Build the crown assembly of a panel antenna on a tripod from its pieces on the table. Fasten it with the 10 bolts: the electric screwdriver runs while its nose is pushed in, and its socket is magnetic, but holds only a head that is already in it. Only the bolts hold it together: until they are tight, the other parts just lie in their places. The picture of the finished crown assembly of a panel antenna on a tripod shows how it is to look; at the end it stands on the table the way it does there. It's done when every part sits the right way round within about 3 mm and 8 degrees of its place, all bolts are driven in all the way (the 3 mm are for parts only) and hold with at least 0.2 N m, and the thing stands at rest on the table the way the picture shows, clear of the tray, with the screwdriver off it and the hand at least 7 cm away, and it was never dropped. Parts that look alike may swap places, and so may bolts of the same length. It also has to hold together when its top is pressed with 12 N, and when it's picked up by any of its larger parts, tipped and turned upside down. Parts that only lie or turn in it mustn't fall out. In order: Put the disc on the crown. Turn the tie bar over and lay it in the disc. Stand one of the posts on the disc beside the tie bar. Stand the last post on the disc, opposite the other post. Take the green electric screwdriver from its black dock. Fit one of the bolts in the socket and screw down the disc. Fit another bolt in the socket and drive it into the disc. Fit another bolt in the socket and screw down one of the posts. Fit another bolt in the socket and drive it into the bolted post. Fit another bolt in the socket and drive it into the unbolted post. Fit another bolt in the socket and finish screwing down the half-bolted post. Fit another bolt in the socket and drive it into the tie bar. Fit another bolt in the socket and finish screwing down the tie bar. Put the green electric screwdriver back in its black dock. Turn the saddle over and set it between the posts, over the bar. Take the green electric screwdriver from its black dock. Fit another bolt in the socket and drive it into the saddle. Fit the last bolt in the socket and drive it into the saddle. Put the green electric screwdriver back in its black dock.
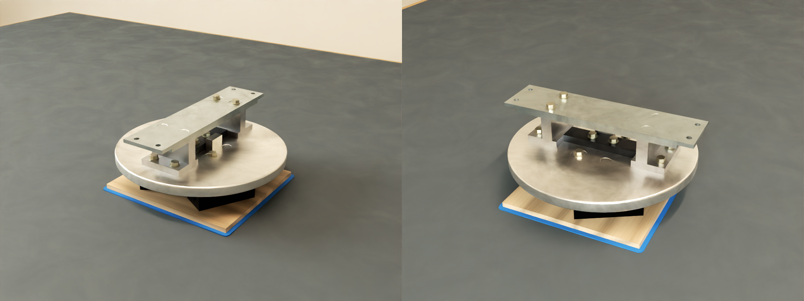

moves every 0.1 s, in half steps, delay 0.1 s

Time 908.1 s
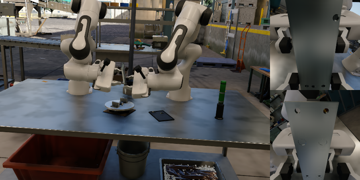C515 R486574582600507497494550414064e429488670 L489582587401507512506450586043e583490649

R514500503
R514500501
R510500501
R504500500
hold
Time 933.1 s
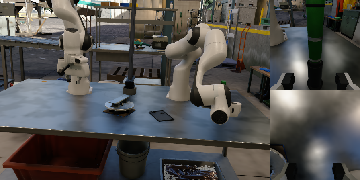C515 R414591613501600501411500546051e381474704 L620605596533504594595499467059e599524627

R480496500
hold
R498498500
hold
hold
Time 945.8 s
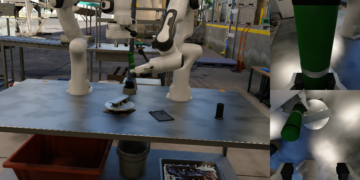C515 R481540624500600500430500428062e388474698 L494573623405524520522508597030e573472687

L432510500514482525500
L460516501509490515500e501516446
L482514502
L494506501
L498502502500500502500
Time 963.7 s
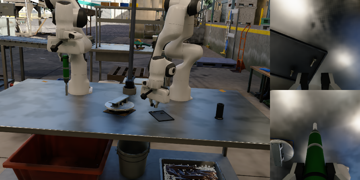C515 R411559593500600501406500533030e379475704 L531626623497600498431500573017e568480667

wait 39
L500506498500502500500
L502516498500506500500
L504524500500508498500
L504524500500508500500
L502518500498506500500
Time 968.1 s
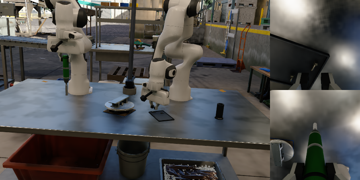C515 R411559593500600501406500533030e379475704 L532629622498600498434500576017e567481664

L500510498
L498506500
hold
L500504502
hold
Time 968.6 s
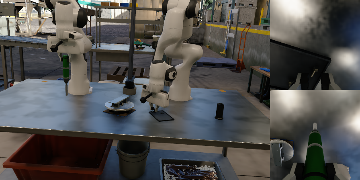C515 R411559593500600501406500533030e379475704 L532632622498600497436501577017e564483661

L500504500
L500502500
hold
L500502500
L500502500
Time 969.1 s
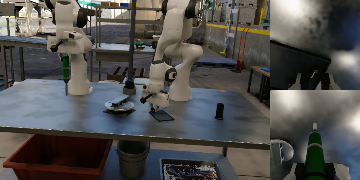C515 R411559593500600501406500533030e379475704 L532632622498600497436501577017e564484661

L500504500
hold
L500502500
L500502500
hold
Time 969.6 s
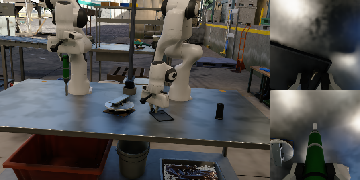C515 R411559593500600501406500533030e379475704 L532633622498600497436501577017e563484660

L502502500
L502502500500500500483
hold
hold
hold
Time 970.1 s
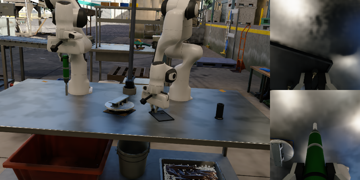C515 R411559593500600501406500533030e379475704 L532634622498600497436501577008e563485660

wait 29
L500498498
L501488492
L503482486
L502492482
L503506484
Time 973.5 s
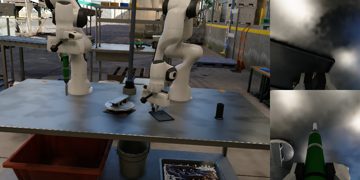C515 R411559593500600501406500533030e379475704 L532631620498600497436501577008e565483661

L501508492
R500498500 L500504498
L498504502
hold
L498502500
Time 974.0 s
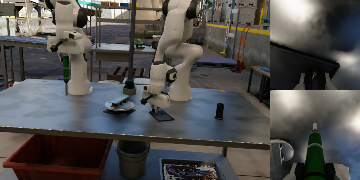C515 R411559593500600501406500533030e379475704 L533633619498600498436500577008e565485659

L500502498500500500514
L500502498500500500505
hold
L500500500
hold
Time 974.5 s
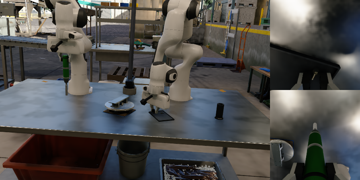C515 R411559593500600501406500533030e379475704 L532633619498600497436501577013e565485658

hold
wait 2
L502500500
L504500502
L506502503
L506504505
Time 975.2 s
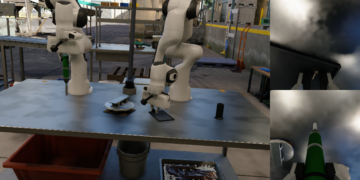C515 R411559593500600501406500533030e379475704 L533633619498600497436501577013e565485658

L505504506
L502502504
L500500502500500500496
L500502500
L500504500
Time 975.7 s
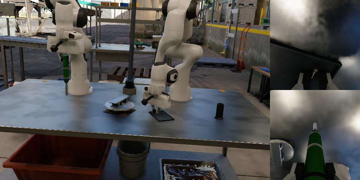C515 R411559593500600501406500533030e379475704 L534634620498600497436500577008e564485658

L502504502
hold
hold
L500502500
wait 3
L500502500500500500492
hold
hold
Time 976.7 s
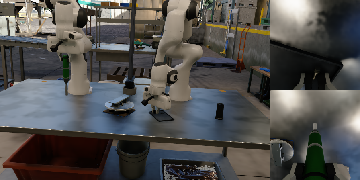C515 R411559593500600501406500533030e379475704 L534635620498600497436500577008e564486658

hold
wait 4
L500500500
L500492500
L500482500500496502500
L500474496502486504500
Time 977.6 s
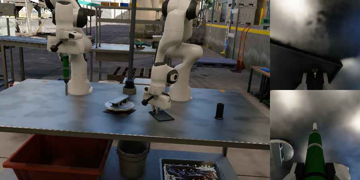C515 R411559593500600501406500533030e379475704 L534634620498600497436500577003e564485658

L497470494503472508500
L495472492505454514500
L493476489508438517500
L493482487512430521500
L493482487514426521500
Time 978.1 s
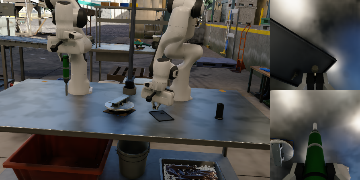C515 R411559593500600501406500533030e379475704 L533627618489599499415491551003e573482661

L493484485516426521500
L493484485518426521500
L493484485522428520500
L491484485524430520500
L491484485528430520500
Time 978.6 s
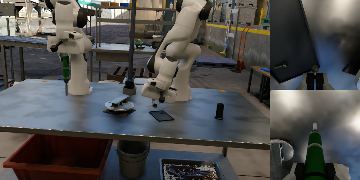C515 R411559593500600501406500533030e379475704 L531622615471596500406472483003e586482659

L490484483530430521500e545512490
L490482483532432521500
L491484487536434519500
L493484485538434517500
L493484485540436519500
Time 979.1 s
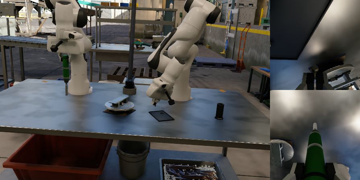C515 R411559593500600501406500533030e379475704 L529618611454589502444472422003e598485657

L493484485542438518500
L493484485544438518500
L491482487546440518500
L491482487550442518500
L491482487552444518500
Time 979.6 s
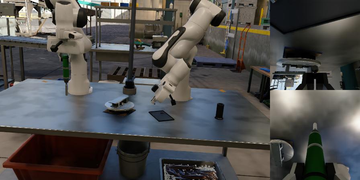C515 R411559593500600501406500533030e379475704 L527614607438579503501505400003e605487657

L492482483552446518500
L493482485554448517500
L493482485556450517500
L493480485558452517500
L493480485560454517500
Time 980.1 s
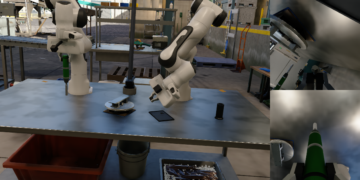C515 R411558593500600501406500533030e379475704 L524609603425566504543554428003e607488657

L493482487564456517500
L493484487564458517500
L495484486565462514500
L493484489565464514500
L493484489568466516500
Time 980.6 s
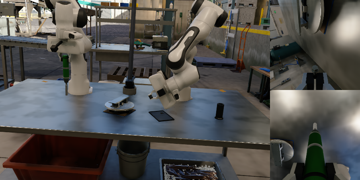C515 R411558593500600501406500533030e379475704 L522604599414551506550586491003e608488657

L489486493570468516500
L488486501570470516500
L485486511571472514500
L484488521574474516500
L479486532574478516500
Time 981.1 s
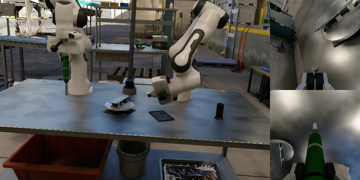C515 R411558593500600501406500533030e379475704 L519600599406534506531574560003e609491655

L478488542574482516500
L478488548571486514500e514506499
L484492548565488514500
L488494543557490511500
L491496533541494509500
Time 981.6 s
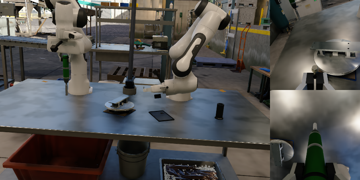C515 R411559593500600501406500533030e379475704 L514597609402517507511522597003e612492654

L492496521525498506500
L497498510510500503500
hold
hold
hold
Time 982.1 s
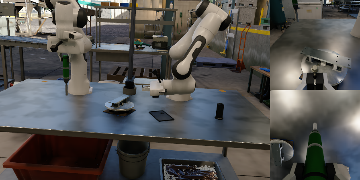C515 R411559593500600501406500533030e379475704 L513596614401511507507501600003e613493654

hold
hold
hold
hold
hold
L498500500502500500500
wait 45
R510496503
R524494504
R545488508
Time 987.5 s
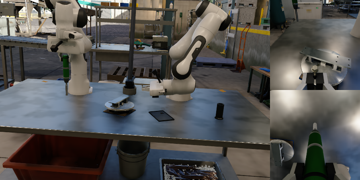C515 R412558594500600501406500533030e379475704 L512597614401511507507500600003e613493654

R561484511e508498495
R579482513
R592482516
R600482521
R600480523e523496490
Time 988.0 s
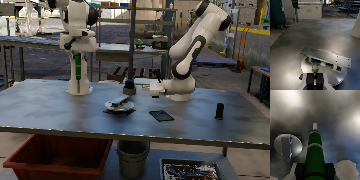C515 R429555597500600501406500533030e383474703 L512597614401511507507500600003e613493654

R600476523
R598474520
R598476518
R596476516
R596478518
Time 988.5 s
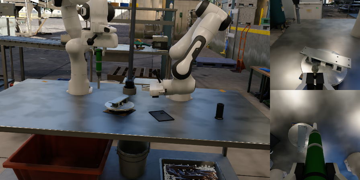C515 R455549602500600501406499533030e392472701 L512597614401511507507500600003e613493654

R596478520
R596478524
R597474526
R598474522
R600476515
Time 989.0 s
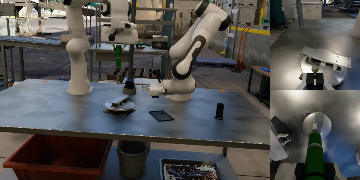C515 R481543608500600501406499533030e406472699 L512597614401511507507500600003e613493654

R596482516
R594488518
R584498519
R572510516e557514505
R545518508
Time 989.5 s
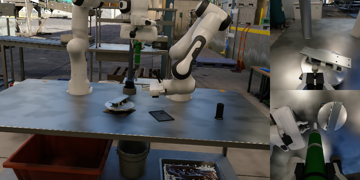C515 R506540613499600501406499533030e424475699 L512597614401511507507500600003e613493654

R520520504
R502516500
R500508500
R500502500
hold
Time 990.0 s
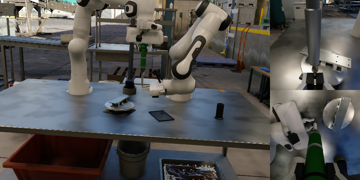C515 R512544614500600501406500533030e430476699 L512597614401511507507500600003e613493654

hold
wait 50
R502500500
R502504502
R502508502
R502508502
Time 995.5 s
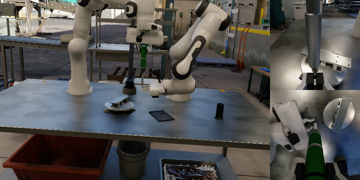C515 R513545614500600500406500533030e430476699 L512597614401511507507500600003e613493654

R500506502
R498506502
R498508502
R500512500
R500512500
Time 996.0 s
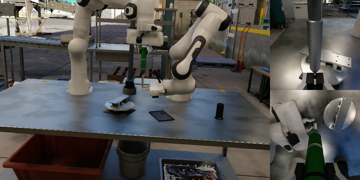C515 R513546614500600500406500533030e430476700 L512597614401511507507500600003e613493654

R500514502
R500514502
R500512502 L500496500
R500512500
R500514500
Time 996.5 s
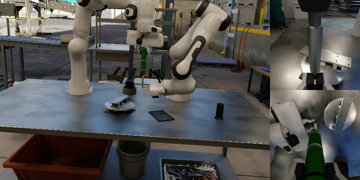C515 R513548614500600500406500533030e430476700 L512597614401511507507500600003e613493654

R500514498
hold
R498510500
hold
R498506500
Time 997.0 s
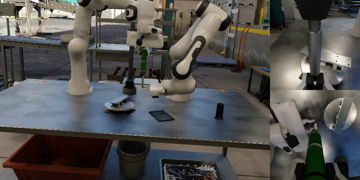C515 R513549614500600500406500533030e431477699 L512597614401511507507500600003e613493654

R500500500
R500500500
hold
hold
hold
hold
